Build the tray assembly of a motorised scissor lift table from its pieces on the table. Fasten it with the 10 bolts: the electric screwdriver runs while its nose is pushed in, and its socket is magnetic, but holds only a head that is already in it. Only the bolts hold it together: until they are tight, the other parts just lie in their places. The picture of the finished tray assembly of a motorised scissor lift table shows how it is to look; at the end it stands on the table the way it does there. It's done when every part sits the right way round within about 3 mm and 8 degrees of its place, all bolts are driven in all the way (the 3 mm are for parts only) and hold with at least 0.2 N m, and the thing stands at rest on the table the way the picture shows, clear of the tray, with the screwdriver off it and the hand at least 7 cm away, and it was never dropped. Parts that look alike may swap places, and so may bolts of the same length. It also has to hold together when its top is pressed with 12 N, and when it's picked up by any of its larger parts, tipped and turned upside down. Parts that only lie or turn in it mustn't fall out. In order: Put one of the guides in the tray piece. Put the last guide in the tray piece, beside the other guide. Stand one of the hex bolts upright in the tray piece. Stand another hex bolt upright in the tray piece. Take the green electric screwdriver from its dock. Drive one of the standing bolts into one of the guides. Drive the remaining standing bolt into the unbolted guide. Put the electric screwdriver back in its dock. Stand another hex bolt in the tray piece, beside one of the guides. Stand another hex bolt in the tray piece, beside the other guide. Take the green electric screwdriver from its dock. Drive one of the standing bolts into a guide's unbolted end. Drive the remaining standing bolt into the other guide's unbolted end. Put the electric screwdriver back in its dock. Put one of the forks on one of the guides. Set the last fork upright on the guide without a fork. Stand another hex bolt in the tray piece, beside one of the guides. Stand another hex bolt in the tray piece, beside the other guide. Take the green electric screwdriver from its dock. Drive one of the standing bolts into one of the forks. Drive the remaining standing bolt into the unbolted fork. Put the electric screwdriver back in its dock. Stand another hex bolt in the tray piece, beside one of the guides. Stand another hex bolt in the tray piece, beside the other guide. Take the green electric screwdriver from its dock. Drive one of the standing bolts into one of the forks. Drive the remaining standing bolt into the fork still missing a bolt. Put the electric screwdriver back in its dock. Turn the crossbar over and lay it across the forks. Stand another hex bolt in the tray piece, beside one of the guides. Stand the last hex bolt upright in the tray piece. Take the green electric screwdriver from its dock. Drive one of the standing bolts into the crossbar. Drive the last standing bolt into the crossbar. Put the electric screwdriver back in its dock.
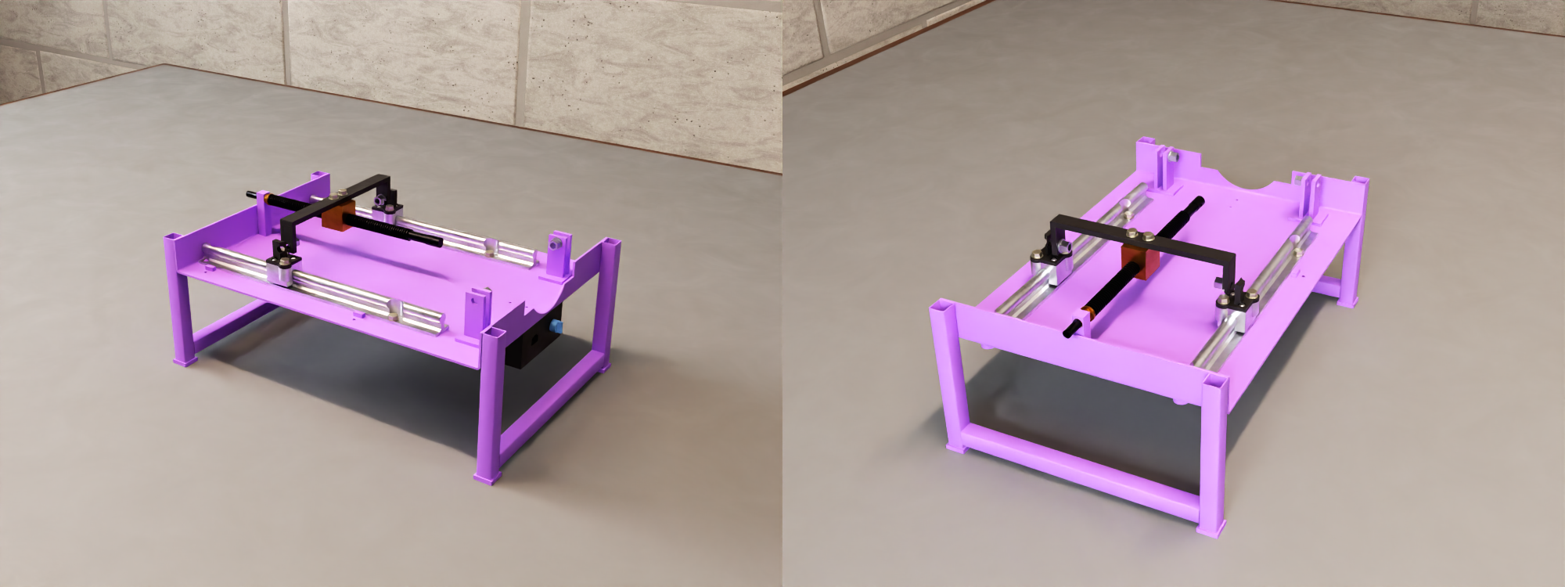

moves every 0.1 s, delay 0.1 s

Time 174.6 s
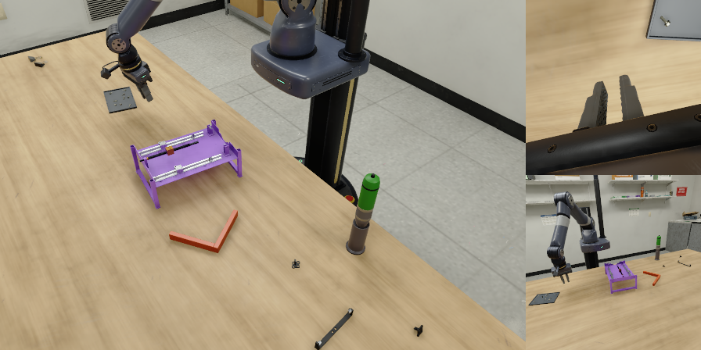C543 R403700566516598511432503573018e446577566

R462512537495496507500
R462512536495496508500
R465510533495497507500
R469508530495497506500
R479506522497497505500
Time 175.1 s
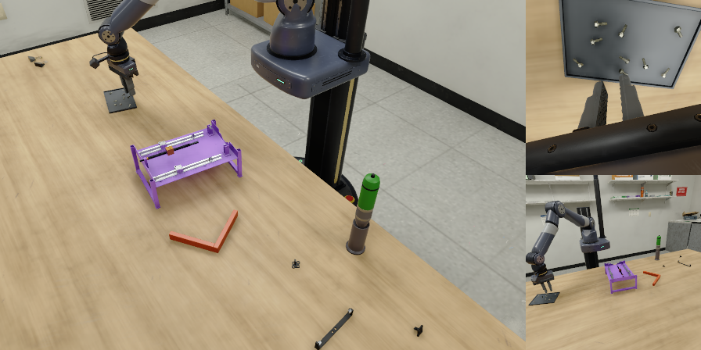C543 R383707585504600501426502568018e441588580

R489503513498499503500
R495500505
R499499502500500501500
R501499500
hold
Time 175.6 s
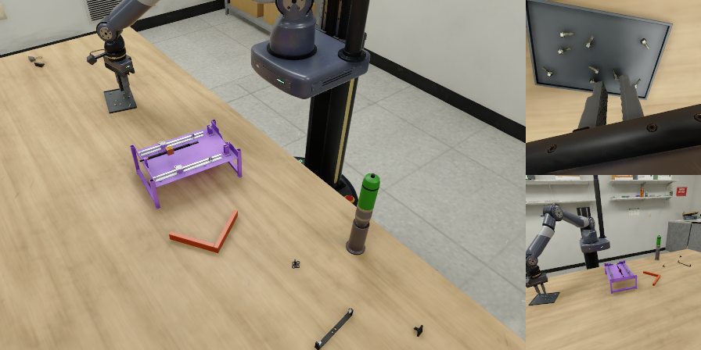C543 R380708589501600500426501567018e441591583

hold
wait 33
R500500501500499500500
R499502502500498500493
R499504503500496500500
R499505503500496500500
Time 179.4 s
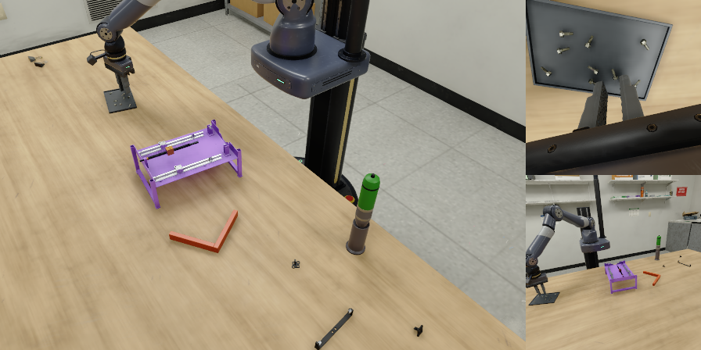C543 R379709589501600500424501565013e441592583

R500505502500497500500
R501505501
R501503501
R501501500
R501500500
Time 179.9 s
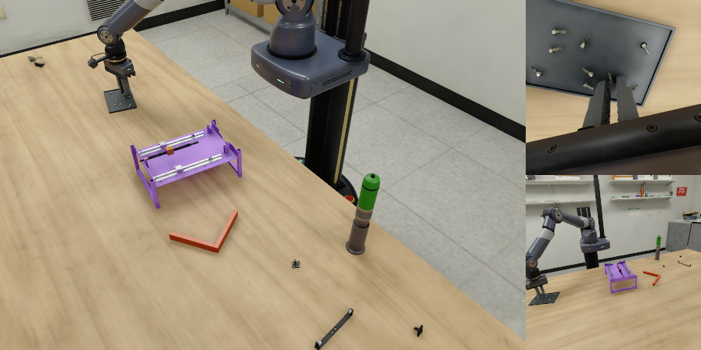C543 R379711590501600500422501562011e440594584

R501500500500499500489
hold
R502499500500500500500
hold
hold
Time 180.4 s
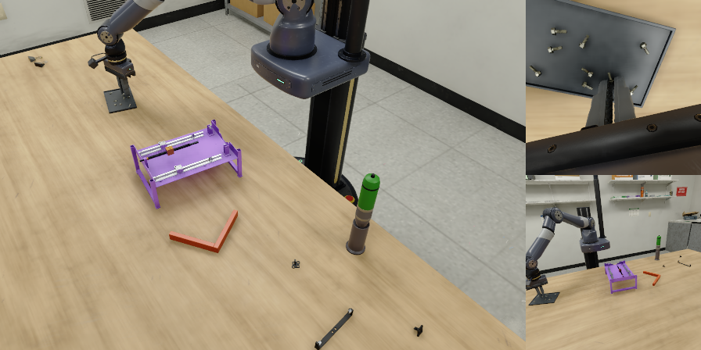C543 R379711590501600500421501562006e440594584

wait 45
R500497500
R500495499
R501490499
R502487498
R507485494501501499500
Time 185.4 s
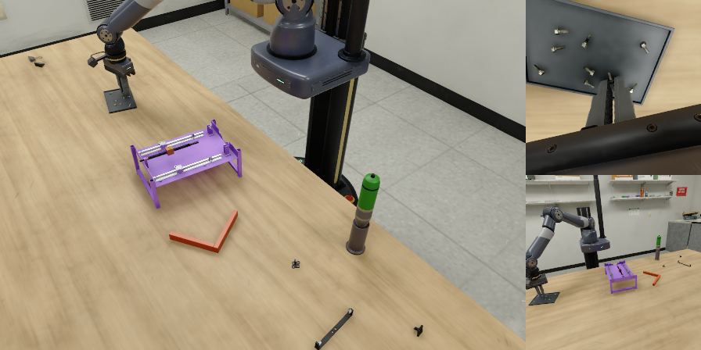C543 R379708590501600500421501562006e441591584

R514486487502502498500
R521484480503502497500
R527482475503502496500
R531480470503503496500
R533481467504504495500
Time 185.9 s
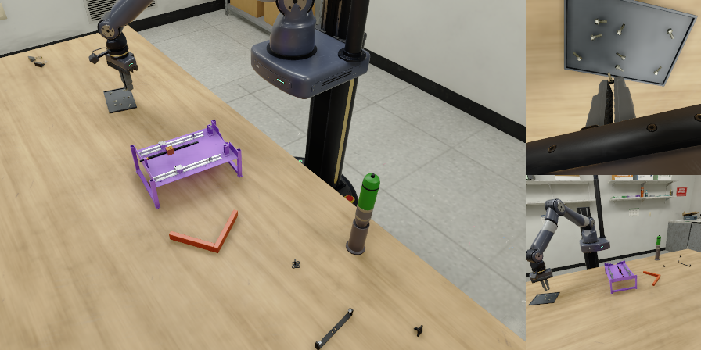C543 R389700580506600504424502565006e445578575

R533482466504504495500
R534483467504503494500
R535484466504503494500
R536486466504504495500
R536488465504504495500
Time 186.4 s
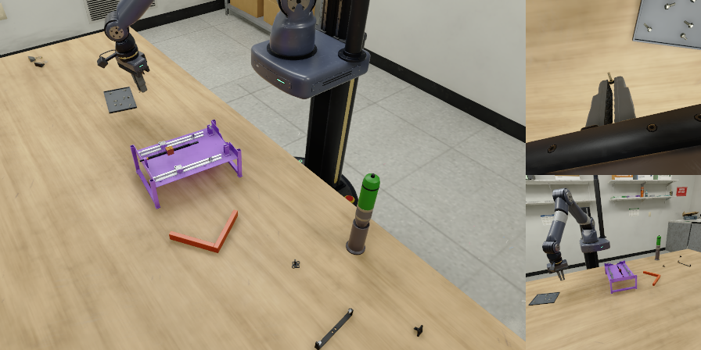C543 R407691561515598512429503570006e453567561

R534489464504503495500
R534490463505503494500
R534491464505504494500
R536491464504504494500
R537491464504504495500
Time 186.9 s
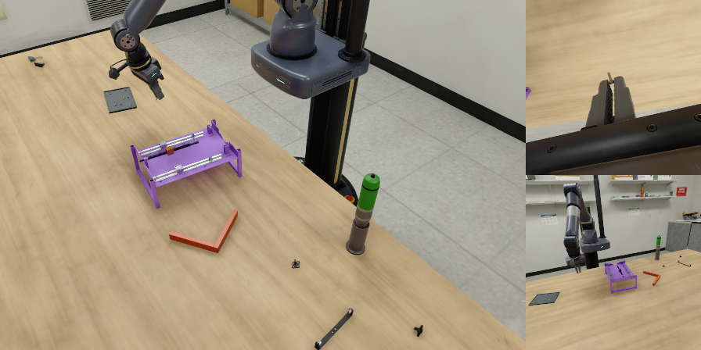C543 R426685540526595519434503575006e460562547

R536491463504504495500
R536491464504504494500
R536490465504504494500
R535490465504504495500
R535493466504503495500
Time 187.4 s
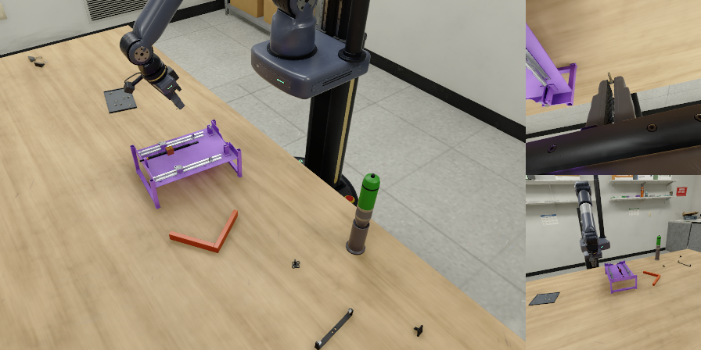C543 R445680520537590525440502580006e469561533

R536496466504504494500
R536499465504504494500
R535502465504504494500
R537503464504504494500
R537502464504504495500
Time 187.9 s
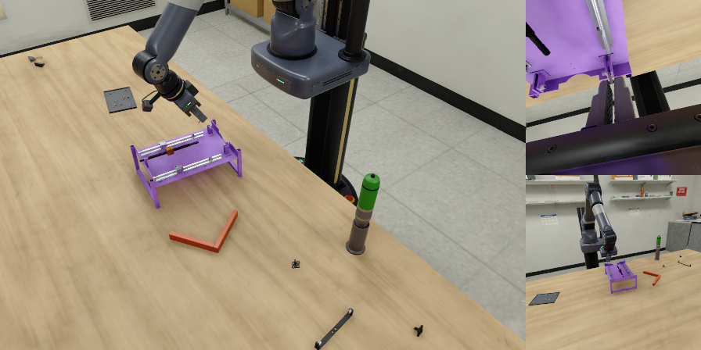C543 R465679500547583529446501584006e476566519

R534502466503504495500
R530504470503503496500
R521503479502502497500
R512502489501502498500
R505500497
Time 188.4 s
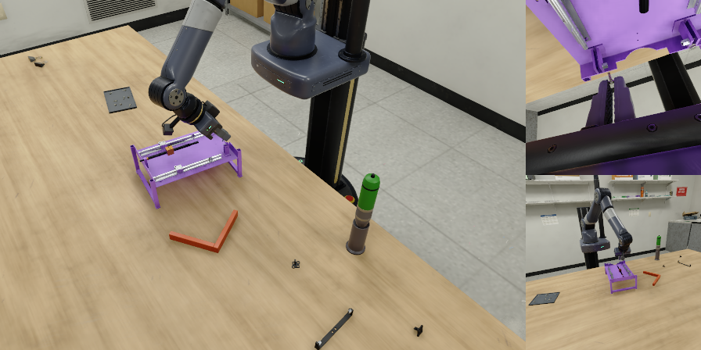C543 R480681484555577532450499587006e481572510

hold
R500499501
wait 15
R500500501
R500501500
R500502500
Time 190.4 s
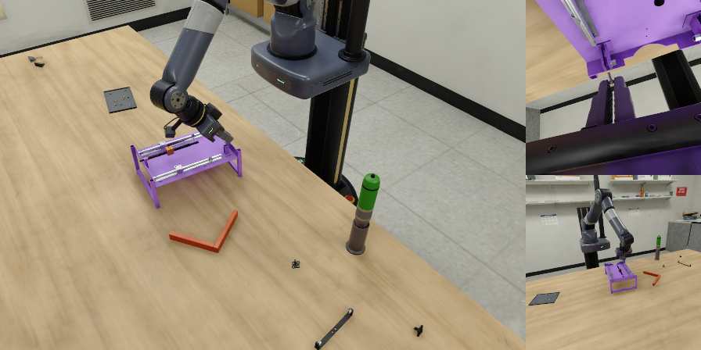C543 R481681483555577531451500587006e481572510

R500503500
R500504501
R500503501
R500502501
R500501501500500500514
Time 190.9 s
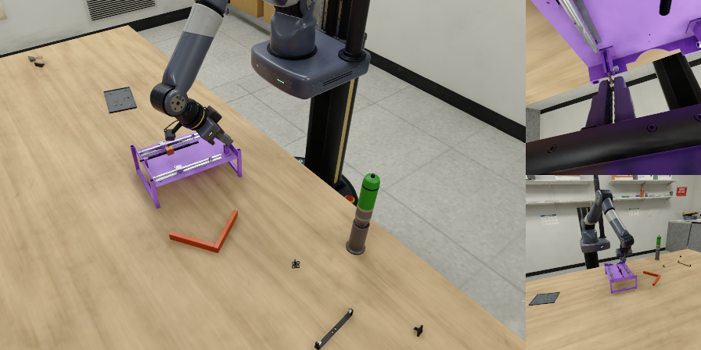C543 R480683483555577531451500587006e481574509

R500500502500500500506
hold
hold
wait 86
R500498501
R500496500
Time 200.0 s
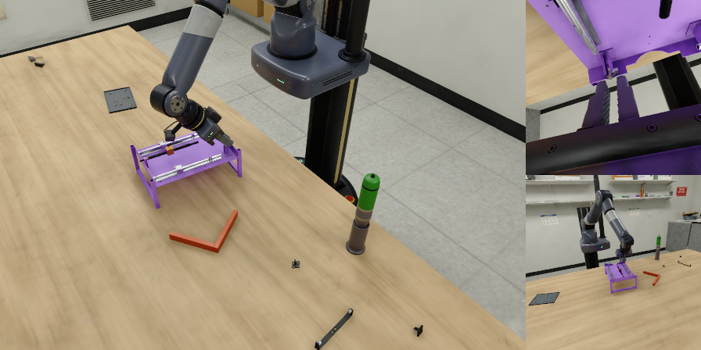C543 R480684483555577532451500587012e480574509

R499492500
R498487499499500500540
R501482495499500501540
R507479492499500502540
R516477487498500503540
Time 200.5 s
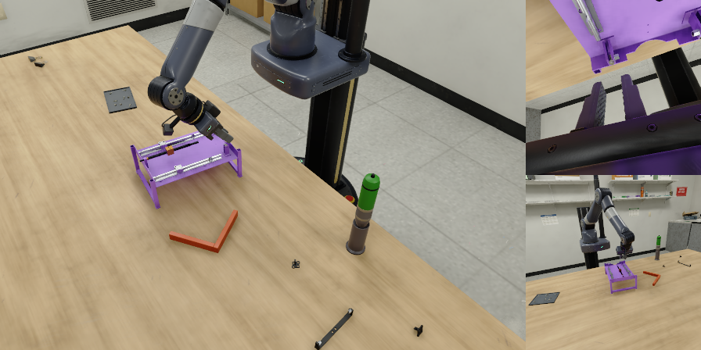C543 R481676480554578531451500587031e483569511

R523474483497500504500
R527471479497500506500
R529470476496500506500
R531471473496500506500
R532473472496500507500
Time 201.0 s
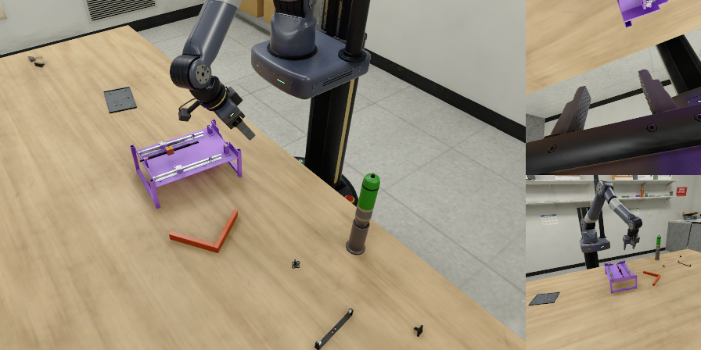C543 R495661468545585526451500587062e498558512

R534477472496500507500
R535481473495500507500
R537483471495500507500
R538485470495500507500
R538487471495500507500
